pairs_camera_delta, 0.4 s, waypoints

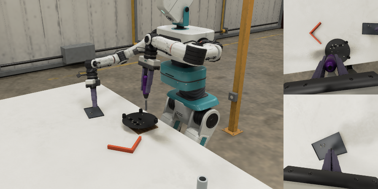R -295 67 1732, 7 99 14, 18 -15 97, 2. L 19 -27 1437, -13 95 28, -56 -31 77, 33. Base. Camera 751, -2 -93 -38

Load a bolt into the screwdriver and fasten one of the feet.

R: position x=+60 y=+0 z=-24 rotation rx=-21.0 ry=-29.4 rz=-3.7 grip=-2 | L: position x=+0 y=-1 z=+0 grip=-10 | base forward=+0 left=+0 turn_left=+0.0
